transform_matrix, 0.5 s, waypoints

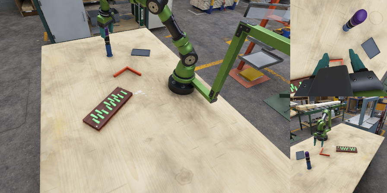R 336 -396 997, 3 -24 -97, -83 -55 10, 62. Camera 520 583 1430, -29 -63 -72, -91 41 1
matrix: 0.556 -0.830 0.034 0.336 -0.803 -0.548 -0.236 -0.396 0.214 0.104 -0.971 0.997; gripper: 0.062

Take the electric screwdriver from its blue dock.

matrix: 0.930 -0.347 0.123 0.317 -0.318 -0.925 -0.209 -0.525 0.186 0.155 -0.970 0.998
